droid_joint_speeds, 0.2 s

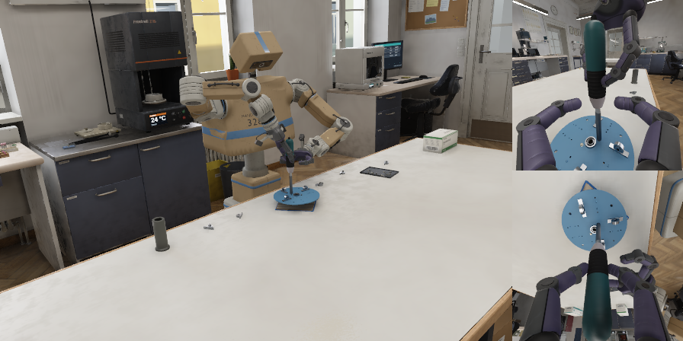R joints 121 40 -108 113 -56 18 9, 415 -158 188, 15 41 -90, -94 35 1, 24, tips 0 -20 145, 0 20 146. L joints 54 18 -93 102 19 -13 140, 404 -130 159, 42 -91 0, -91 -42 1, 44, tips 0 31 130, 0 -30 131. Torso joints 415. Base. Camera 1533 -1213 643, -74 59 -31, 64 77 -7

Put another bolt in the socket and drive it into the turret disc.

[0.00, 0.00, 0.00, 0.00, 0.00, 0.00, 0.00, 0.93, 0.000, 0.000, 0.000, 0.000, 0.000, 0.000, 0.02, -0.19, 0.05, -0.23, -0.06, 0.02, 0.05, 0.65, 0.000, 0.000, 0.000, 0.000, 0.000, 0.000, 0.000, 0.000, 0.000, 0.00]
